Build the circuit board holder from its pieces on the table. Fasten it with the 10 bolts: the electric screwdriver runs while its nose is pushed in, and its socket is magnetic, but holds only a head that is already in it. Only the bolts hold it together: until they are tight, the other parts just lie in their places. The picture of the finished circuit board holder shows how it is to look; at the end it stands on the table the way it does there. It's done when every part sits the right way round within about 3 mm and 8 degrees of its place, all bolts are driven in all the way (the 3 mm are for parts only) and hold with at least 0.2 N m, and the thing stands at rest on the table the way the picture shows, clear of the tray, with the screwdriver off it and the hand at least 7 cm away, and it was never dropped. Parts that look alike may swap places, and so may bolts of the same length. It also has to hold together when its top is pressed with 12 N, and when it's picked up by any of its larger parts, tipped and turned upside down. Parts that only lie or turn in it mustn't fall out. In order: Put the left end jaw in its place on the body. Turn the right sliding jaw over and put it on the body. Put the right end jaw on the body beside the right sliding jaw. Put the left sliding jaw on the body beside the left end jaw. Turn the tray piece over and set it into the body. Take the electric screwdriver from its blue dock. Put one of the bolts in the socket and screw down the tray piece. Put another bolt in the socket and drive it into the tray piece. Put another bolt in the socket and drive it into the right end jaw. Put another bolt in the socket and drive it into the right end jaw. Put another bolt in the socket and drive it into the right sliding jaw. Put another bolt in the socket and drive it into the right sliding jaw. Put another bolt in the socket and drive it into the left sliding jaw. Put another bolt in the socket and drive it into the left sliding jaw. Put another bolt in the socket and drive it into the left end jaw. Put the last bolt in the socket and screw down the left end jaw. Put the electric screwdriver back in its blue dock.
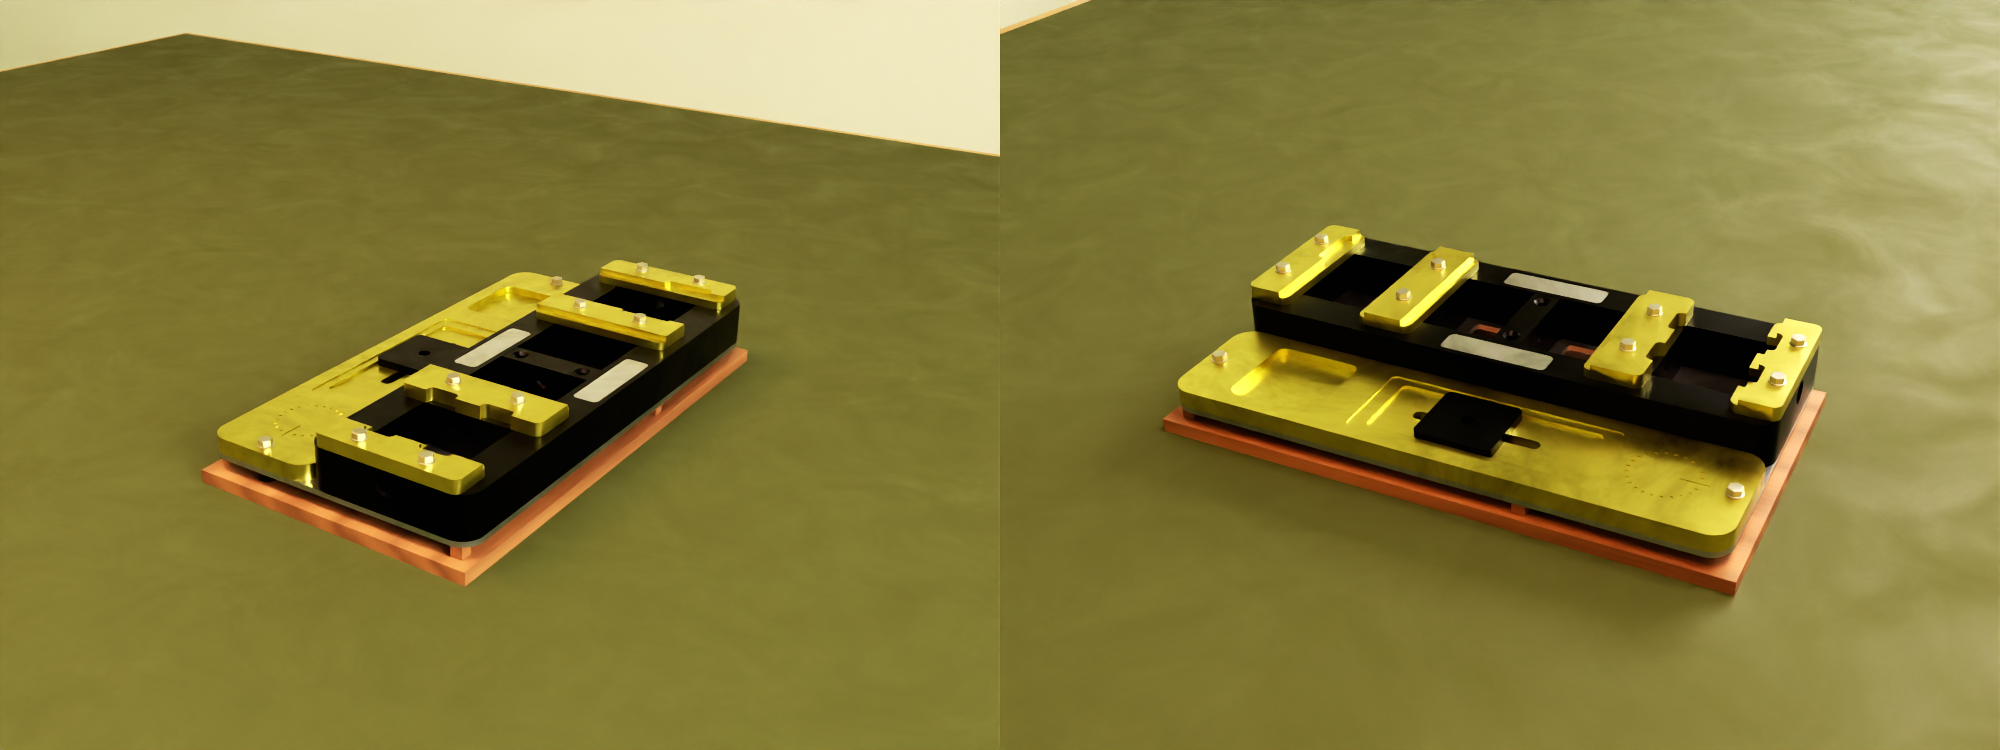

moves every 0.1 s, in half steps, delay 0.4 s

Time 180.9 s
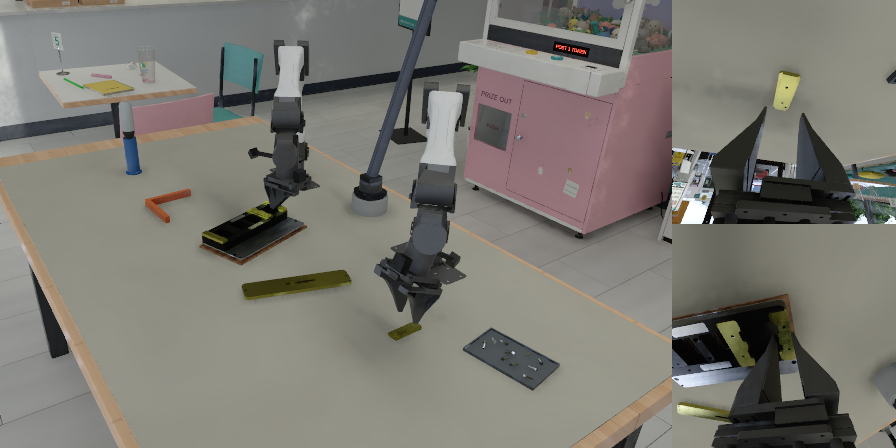C527 R465671609502600500559498581031 L541671488464590476563504423042

R496458495496500499500 L495530507503500500500
R490434493494508501500 L495536507
R479426495492518501500 L497536505
R453438496489536502500 L498532506
R430458502486552502500 L498528506
R418478513486562502500 L499524504
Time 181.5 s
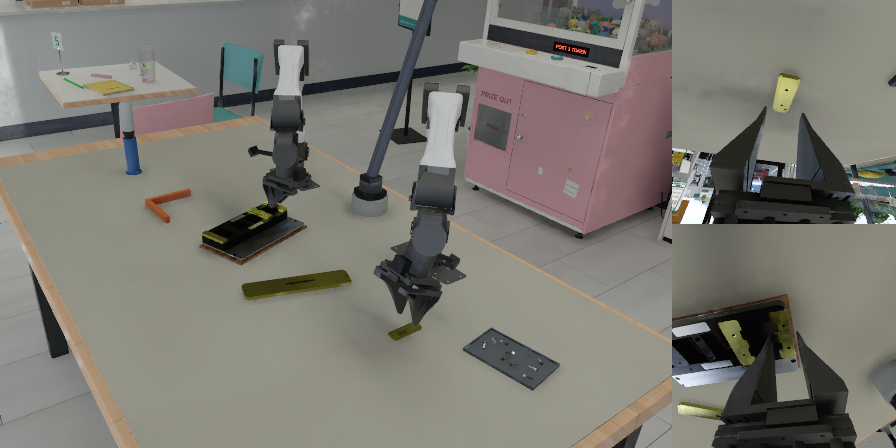C527 R465668609502600501559498581031 L541673488464590476563504423042

R419488524488564504500 L500520503501500498485
R420490527488564504500 L503518507504500498500
R422490530488564504500 L503516510504498498464
R422492533486566502500
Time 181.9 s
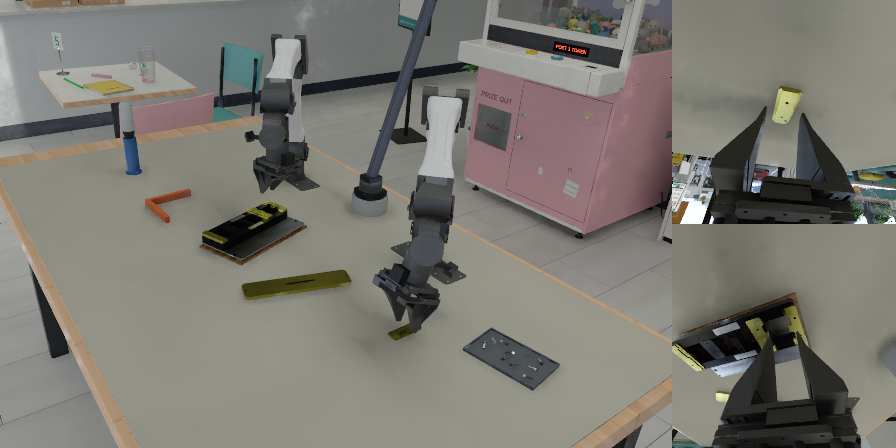C527 R456660609501600496577502564031 L540678489464590476563505422042

R425492537486566502500
R425492540488566504500
R426490543488564504500
R429488545488564504500
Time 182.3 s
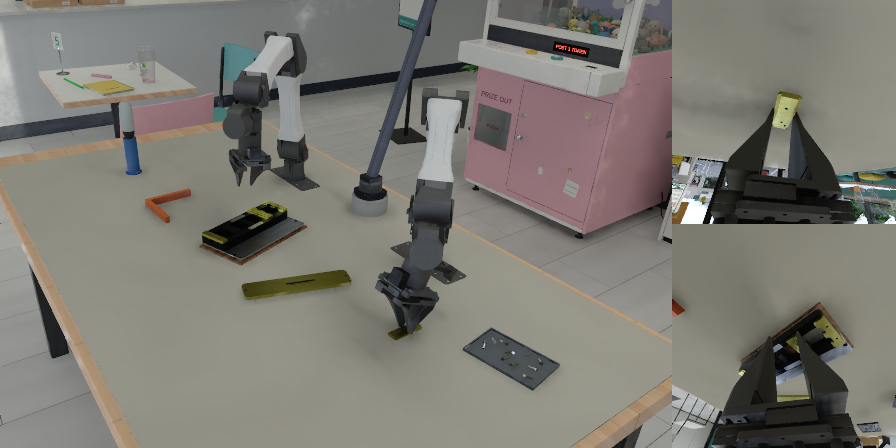C527 R442658613496599488596507528031 L540679488464590476563504422023

R434486549485564504500
R437484554485564504500
R440484558487564505500
R440486560487564505500
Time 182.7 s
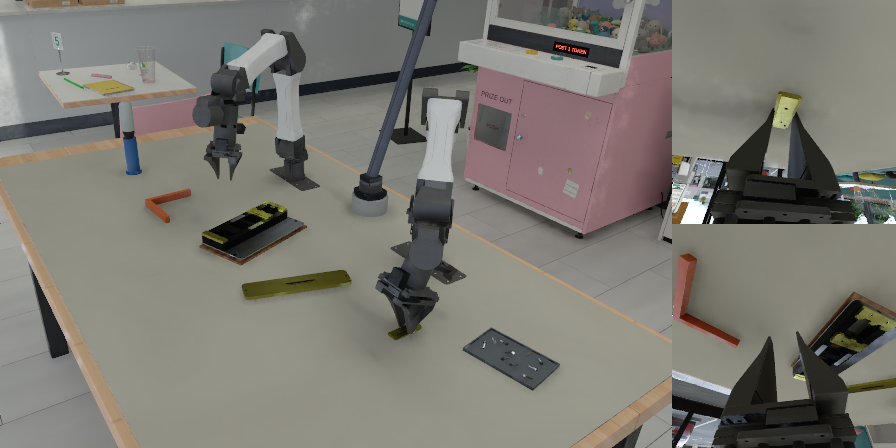C527 R428657620489598484599508486031 L540679488464590476563504422023

R439486565487564505500
R441486569485564507500
R446486569485562507500
R456488562487554505500
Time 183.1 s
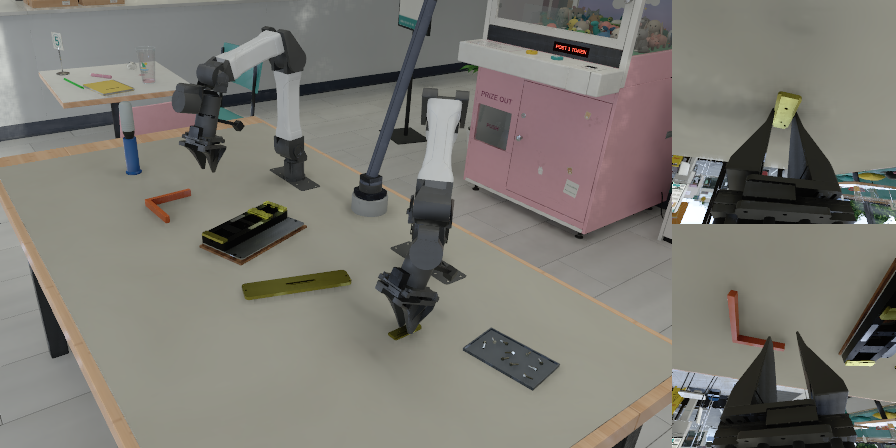C527 R416654630480596482585508447031 L540679488464590476563504422023

R463488552489546505500
R473492538492534504500
R480492528494524505500
R488492516495514504500
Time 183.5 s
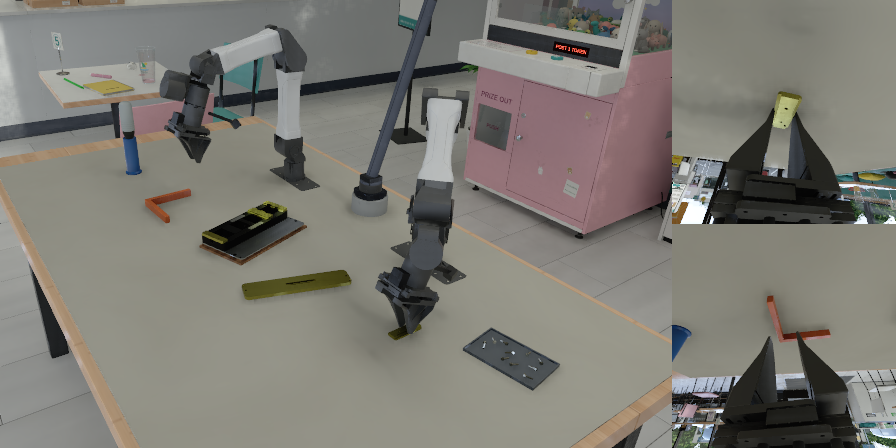C527 R405652642470594484557504418031 L540679488464590476563504422023

hold
R498496503498504503500
hold
R499496502
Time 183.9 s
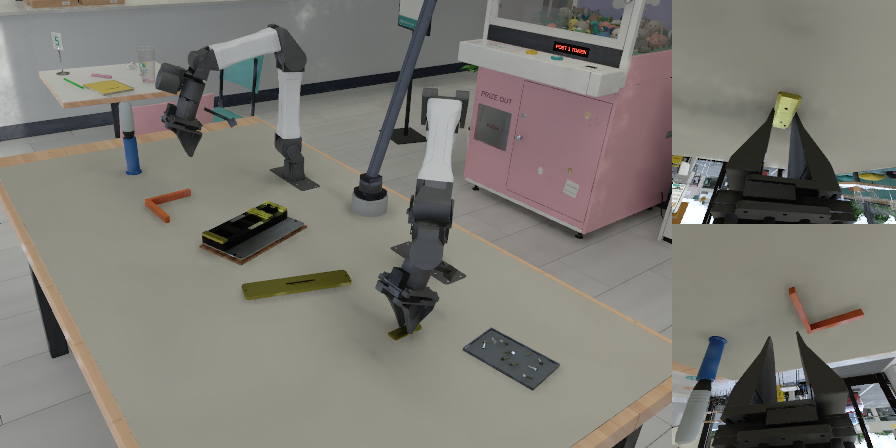C527 R401651648466593486540501408031 L540679488464590476563504422023

hold
hold
hold
hold
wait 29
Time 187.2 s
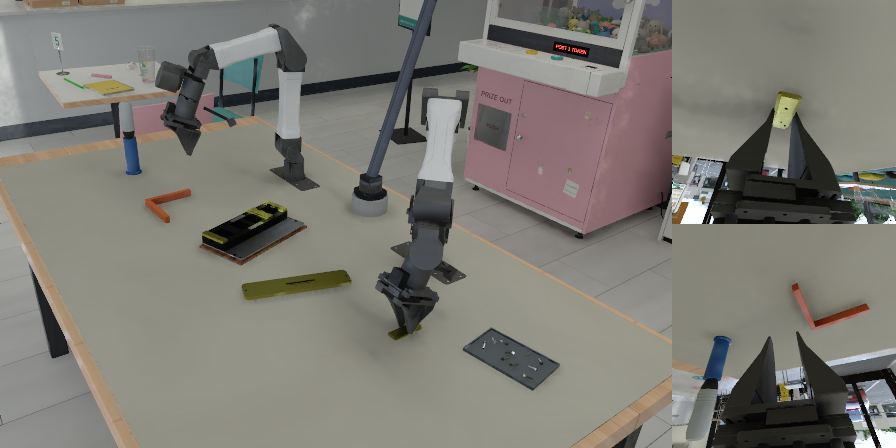C527 R400651649466593486539501408031 L540679488464590476563504422023

hold
L502512511
L501494506503500500500
L497470500499500502500
L483446496496504502500
L466428483492508501500
L433434480492518501500
L408452484493526503500
L393466495496532502500
L389474505499532502500
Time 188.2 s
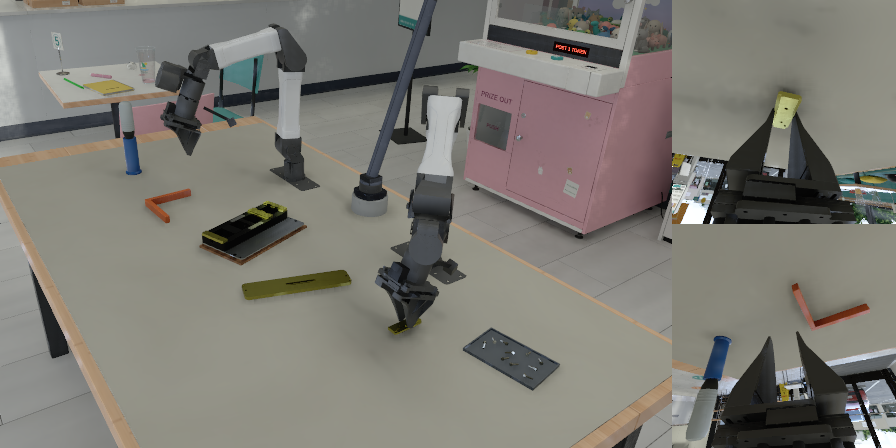C527 R400651649466593486539501408031 L538673489463590477561505421023

L386478515500530500500
L385480524500530500500
L385482531500530500500
L387486538500530500500
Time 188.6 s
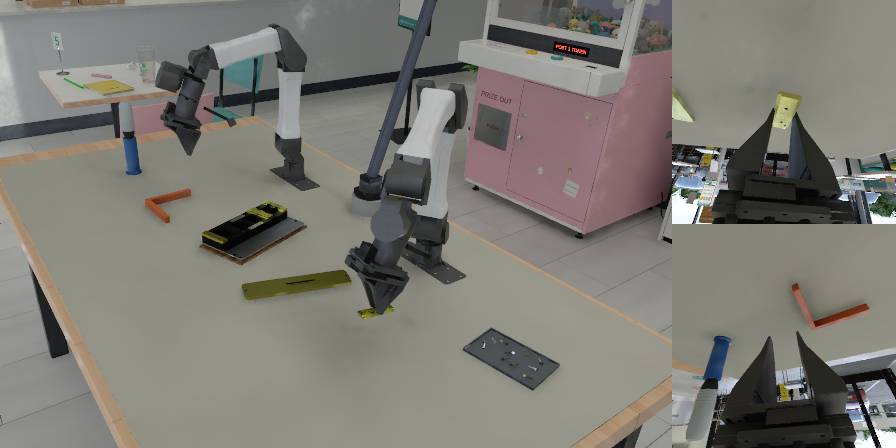C527 R400651649466593486539501408031 L520665487458589481545503411023

L392486546500530500500
L397486555500528500500
L403484561501528498500
L407486566501528498500
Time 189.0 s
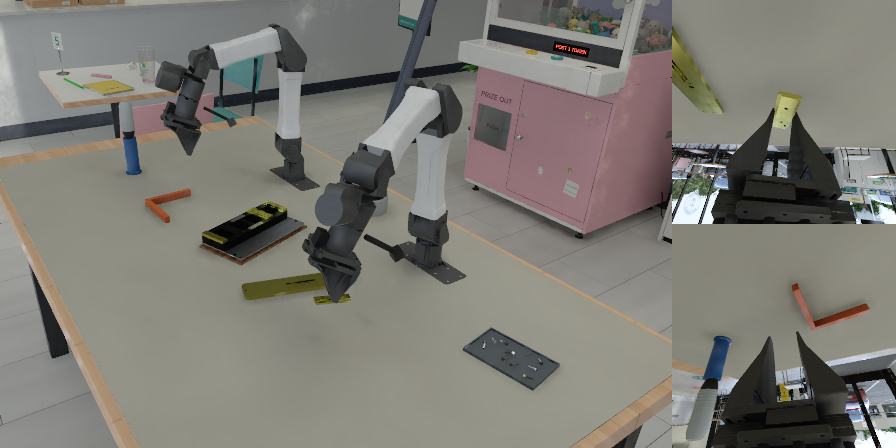C527 R400651649466593486539501408031 L499662493454588490526502404023

L409490573501528498500
L413494581501526498500
L417496586501526498500
L420496588501526498500
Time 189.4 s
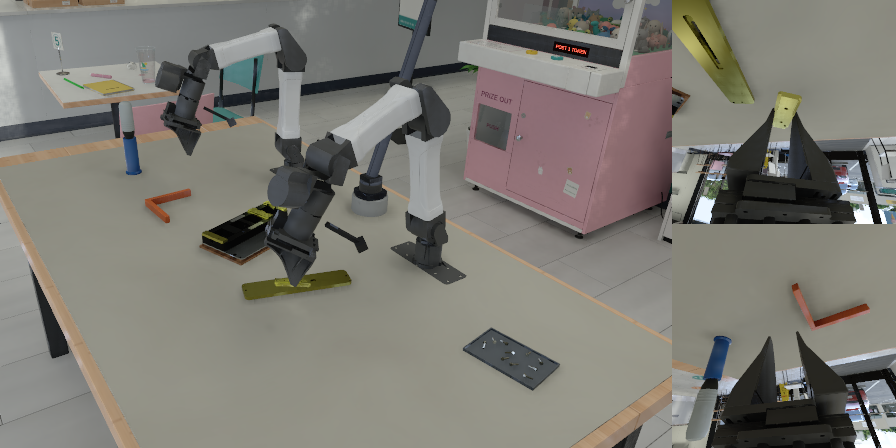C527 R400651649466593486539501408031 L480660504452588499507503400023

L425498592501526498500
L430500595502526497500
L440504602502524497500
L446510607501524496500
